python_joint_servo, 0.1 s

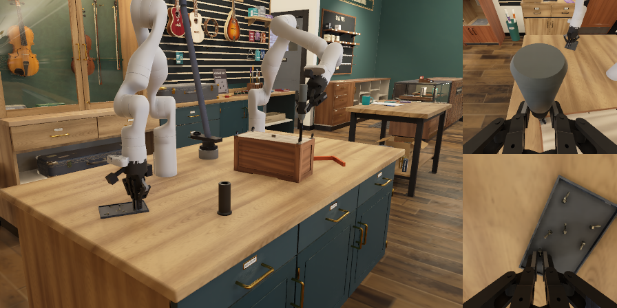R joints -46 38 11 116 -15 27 -25, 295 -651 28, 1 -1 -100, -100 6 -1, 8. L joints 27 33 17 84 -66 68 -74, 549 -50 304, 0 -77 -64, -100 0 0, 30. Camera 1226 -1304 464, -62 75 -24, 77 64 1
right.servo_j([-0.810, 0.660, 0.188, 2.032, -0.260, 0.465, -0.440])
right.gripper.move(0.008)
left.servo_j([0.463, 0.578, 0.300, 1.467, -1.146, 1.194, -1.288])
left.gripper.move(0.030)

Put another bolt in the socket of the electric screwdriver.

right.servo_j([-0.810, 0.662, 0.187, 2.032, -0.261, 0.463, -0.439])
right.gripper.move(0.011)
left.servo_j([0.467, 0.581, 0.300, 1.465, -1.146, 1.190, -1.291])
left.gripper.move(0.000)
